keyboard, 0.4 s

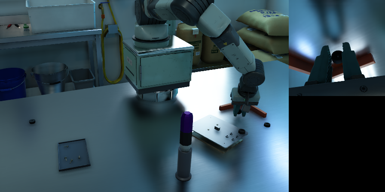R 375 580 1023, 3 92 40, -100 0 8, 22. Camera 1364, 0 44 90, 100 1 0

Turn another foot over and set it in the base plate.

> a13 r24 s8 k14 e5 j2 x22
